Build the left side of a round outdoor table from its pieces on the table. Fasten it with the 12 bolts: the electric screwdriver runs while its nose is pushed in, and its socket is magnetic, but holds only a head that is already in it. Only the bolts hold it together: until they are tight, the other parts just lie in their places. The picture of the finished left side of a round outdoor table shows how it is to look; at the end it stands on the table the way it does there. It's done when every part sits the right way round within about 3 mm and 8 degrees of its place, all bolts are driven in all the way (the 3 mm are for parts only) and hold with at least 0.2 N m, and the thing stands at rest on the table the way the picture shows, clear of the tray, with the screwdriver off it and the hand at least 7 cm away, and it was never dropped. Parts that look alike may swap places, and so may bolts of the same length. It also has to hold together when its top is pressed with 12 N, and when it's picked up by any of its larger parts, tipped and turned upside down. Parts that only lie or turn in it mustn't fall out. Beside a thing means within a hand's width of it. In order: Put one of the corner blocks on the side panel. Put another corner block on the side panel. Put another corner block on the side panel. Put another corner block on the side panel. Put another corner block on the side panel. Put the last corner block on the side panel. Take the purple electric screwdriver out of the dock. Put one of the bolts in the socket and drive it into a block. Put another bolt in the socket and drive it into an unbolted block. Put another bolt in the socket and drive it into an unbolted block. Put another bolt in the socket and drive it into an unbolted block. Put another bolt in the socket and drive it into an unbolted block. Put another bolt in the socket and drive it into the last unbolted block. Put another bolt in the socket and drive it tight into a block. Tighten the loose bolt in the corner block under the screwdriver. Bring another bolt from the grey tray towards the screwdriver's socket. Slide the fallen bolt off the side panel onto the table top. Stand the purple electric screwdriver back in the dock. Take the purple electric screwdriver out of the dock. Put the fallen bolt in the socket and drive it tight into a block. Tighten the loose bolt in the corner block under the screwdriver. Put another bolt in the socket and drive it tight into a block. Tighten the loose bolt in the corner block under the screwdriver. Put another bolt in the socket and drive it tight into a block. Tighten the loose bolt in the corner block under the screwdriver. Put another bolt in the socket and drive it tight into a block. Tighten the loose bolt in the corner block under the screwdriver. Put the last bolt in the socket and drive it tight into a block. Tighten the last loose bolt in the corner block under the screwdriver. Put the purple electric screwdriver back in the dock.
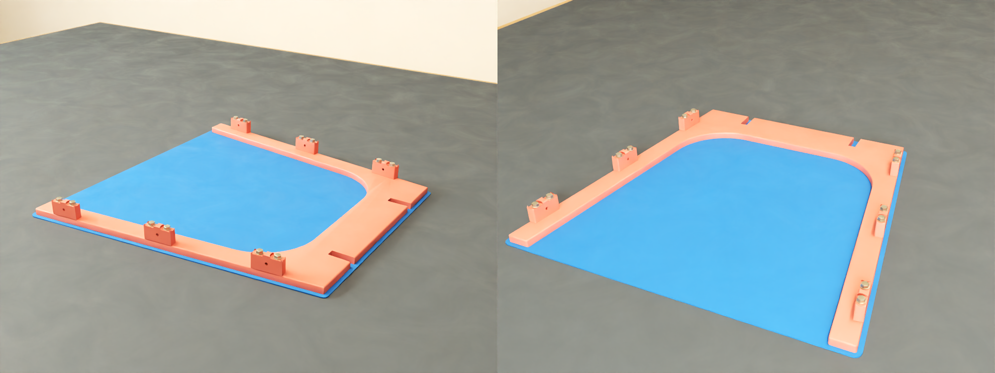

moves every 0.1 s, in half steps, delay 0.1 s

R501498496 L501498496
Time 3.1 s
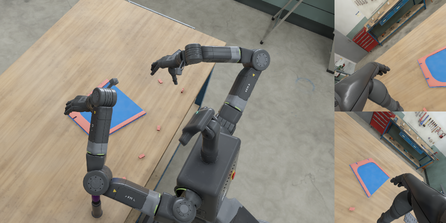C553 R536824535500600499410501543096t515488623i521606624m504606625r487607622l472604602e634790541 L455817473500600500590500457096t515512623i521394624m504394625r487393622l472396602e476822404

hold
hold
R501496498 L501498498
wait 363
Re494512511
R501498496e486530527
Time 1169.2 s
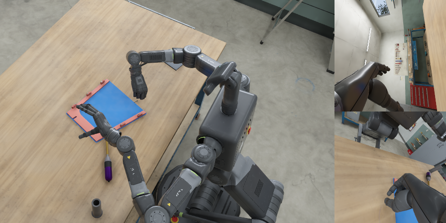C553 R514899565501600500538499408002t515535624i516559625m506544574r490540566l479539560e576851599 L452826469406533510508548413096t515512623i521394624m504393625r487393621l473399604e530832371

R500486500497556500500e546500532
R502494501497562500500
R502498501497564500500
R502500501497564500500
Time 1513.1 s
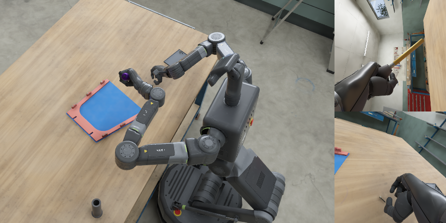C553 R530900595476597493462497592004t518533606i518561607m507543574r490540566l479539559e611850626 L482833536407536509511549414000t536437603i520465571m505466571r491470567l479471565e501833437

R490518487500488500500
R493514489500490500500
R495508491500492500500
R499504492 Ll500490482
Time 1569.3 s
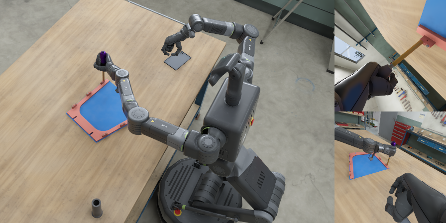C553 R547859604497593465400500509000t517536606i519558608m507544574r490540566l479539560e649834629 L447869593403509522477486404000t536437603i520465571m505466571r491470567l478471565e510843486

L501494496500502500500
hold
L503504497
L501514496499500504500
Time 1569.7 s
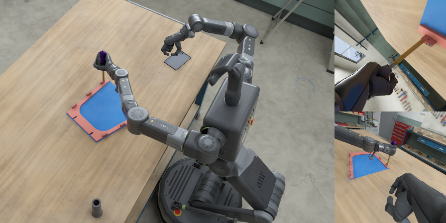C553 R547859604497593464400500509000t517536606i519558608m507544574r490540566l479539560e649834629 L447868593403510523476486404000t536437603i520465571m505466571r491470567l478471565e510842486

L501516496l500490482
hold
L500506497
L498496499499502502500
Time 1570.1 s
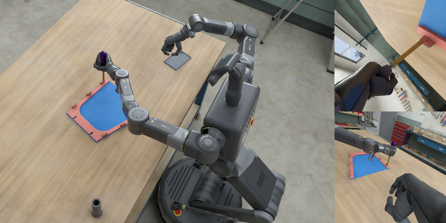C553 R548859604497593465400500509000t517536606i519558608m507544574r490540566l479539560e649834629 L447869593403509522477486404000t536437603i520465571m505466571r491470567l479471565e510843486

L498494499
L501496498499502502500
L503504497
L501512496502500504500
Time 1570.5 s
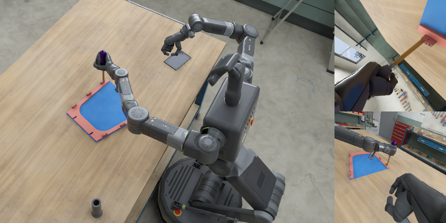C553 R547859604497593464400500509000t517536606i519558608m507544574r490540566l479539560e649834629 L447868593403510523476485404000t536437603i520465571m505466571r491470567l479471565e510842486

L501516496
L501512496499500504500
L500504497
L501496498499502502500r499489486l501489482
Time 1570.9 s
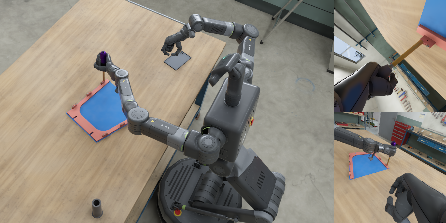C553 R547859604497593465400500509000t517536606i519558608m507544574r490540566l479539560e649834629 L447869593403509522477485404000t536437603i520465571m505466571r491470567l479471565e510844486

L501494498500500500500
L501496498500500500500
L503504497500500503500
L501512496e506514502
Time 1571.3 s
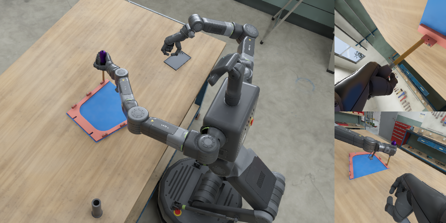C553 R547859604497593464400500509000t517536606i519558608m507544574r490540566l479539560e649834629 L446868593403510522476485404000t536437603i520465571m506466571r491470567l479471565e510842486

L499516494502500504500l500490482
hold
L501508496500500503500
L501504496499496502500
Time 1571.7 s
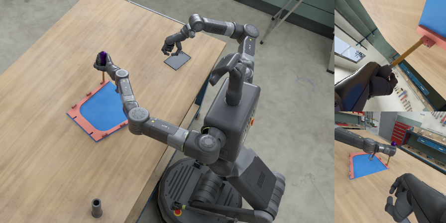C553 R548859604497593465400500509000t517536606i519558608m507544574r490540566l479539560e649833629 L447869593403509522477486404000t536437603i520465571m505466571r491470567l479471565e511844486

L501498496499494502500
L501496496499494502500l499490483
L503494497i502491486
L503492497500498500500
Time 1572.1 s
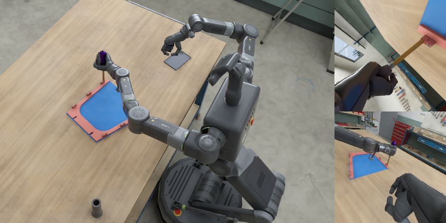C553 R547859604497593464400500509000t517536606i519558608m507544574r490540566l479539560e649833629 L446869593402510519480485403000t536437603i520465571m505466571r491470567l479471565e511843487

L503490497
L503486497
L503484497
L503484497e500486503
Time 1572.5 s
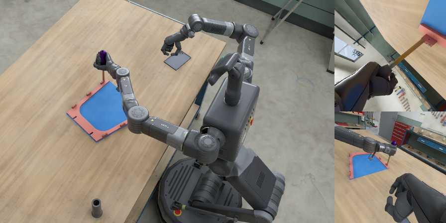C553 R547859604497593464400500509000t517536606i519558608m507544574r490540566l479539560e649833629 L446868593402510518481485403000t536437603i520465571m506466571r491470567l479471565e510842487

hold
hold
Li501491486
Ll500490482
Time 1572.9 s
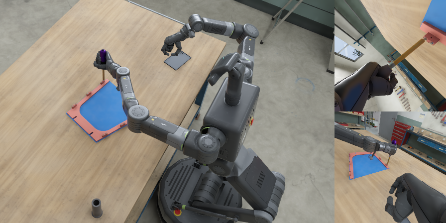C553 R547859604497593464400500509000t517536606i519558608m507544574r490540566l479539560e649834629 L447867593402509518481485403000t536437603i520465571m506466571r491470567l479471565e510841487

hold
hold
hold
hold
hold
hold
hold
hold
hold
hold
hold
L503496497
hold
hold
hold
hold
hold
hold
hold
hold
hold
hold
Lr498489486
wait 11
Lr499489487
hold
hold
hold
hold
Lr499489486
hold
hold
hold
hold
Lm499491487
hold
hold
Li501491486
hold
hold
hold
hold
hold
hold
hold
Lm500490488
Rt500499501i499502502
Rt501492509i498511511
Rt500476517i496528517
Rt499461516i496540513
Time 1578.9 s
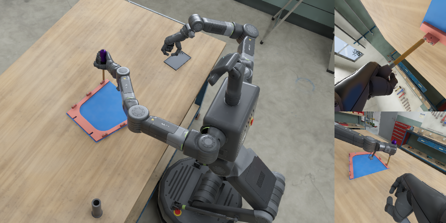C553 R547859604497593464400500509003t517534608i518561612m507544574r490540566l479539560e649834629 L447867593402509518481485403000t536437603i520465571m505466571r491470567l479471565e510841487

Rt499464509i499535505
Rt499475501i501518499
Rt498488498i501508498 Lm500491487
Rt498494499
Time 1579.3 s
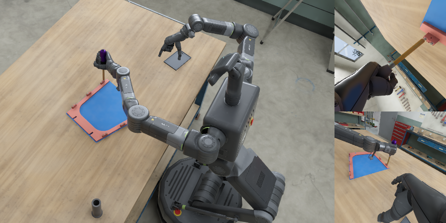C553 R547859604497593464400500509065t517494624i515603624m507544574r490540566l479539560e649834629 L447867593402509518481485403000t536437603i520465571m505466571r491470567l479471565e510841487

hold
hold
hold
R503500503t500510502i500488502 L501492496
R507506511503498500500t500516501i500483502 L501480496
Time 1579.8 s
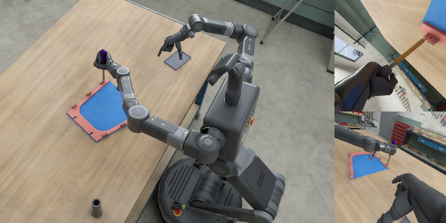C553 R547859604497593465400500509072t515488623i515606623m507544574r490540566l479539560e649834629 L447867593402509518481485403000t536437603i520465571m506466571r491470567l479471565e510841487

R513516526506496499500t500516501i500483501 L501470496
R517528542510494500500t500511500i500487500 L501464496
R523540560512494502500t500511500i500487500 L501466496
R526548576514492501500t500513500i500487500 L503472497
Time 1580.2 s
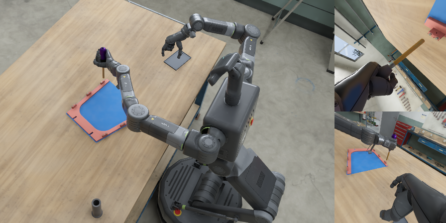C553 R550864611498595469400500506044t515505624i515585625m507544574r490540566l479539560e651834628 L447862593402509518481485403000t536437603i520465571m506466571r491470567l479471565e510838486

R530552586516490500500t500512500i500488500 L503480497
R533554589517490498500t500510500i500488500 L501490498
R536554589517490501500t500509500i500489500 L500494497
R536554589517490501500t500509500i500489500 Lr499489485
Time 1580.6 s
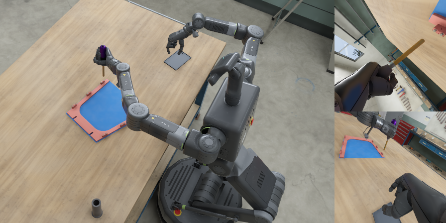C553 R555875629499598478400499500023t515519625i515570625m507544574r490540566l479539560e656834627 L447859593402509518481485403000t536437603i520465571m506466571r491470567l479471565e509835486

R539552588517490501500t500510500i501489500 L503494497
R536554589518490500500t500511500i500495500
R534554585518490500500i500497500
R528546577516492500500t501507498i501492498m500500499l500500499
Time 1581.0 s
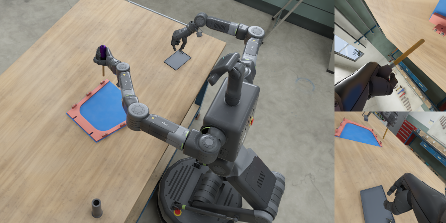C553 R562886647500599489400499493006t515531625i516559625m507544574r490540566l479539560e658834626 L447859593402509518481485403000t536437603i520465571m506466571r491470567l479471565e509835486

R523534563513492500500t502517494i504480493m500500497r500500497l500500497
R519526546510494500500t503526488i505472486
R513516529t503521491i504480489m500500497r500500497
R510510516504498501500t502517493i502484492m500500497r500500497l501501498
